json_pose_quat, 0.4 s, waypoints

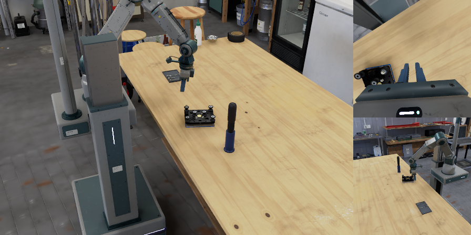R 8 -414 106, 10 10 -99, 91 -41 5, 17. Base. Camera -1564 210 1006, 79 -30 -54, -36 -93 -1
{"arm": {"position": [0.008, -0.414, 0.106], "rotation": [0.013, -0.838, -0.541, -0.070], "gripper": 0.017}, "base": [0.000, 0.000, 0.000]}

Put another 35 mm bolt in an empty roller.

{"arm": {"position": [0.130, -0.429, 0.098], "rotation": [-0.121, -0.781, -0.604, 0.107]}}
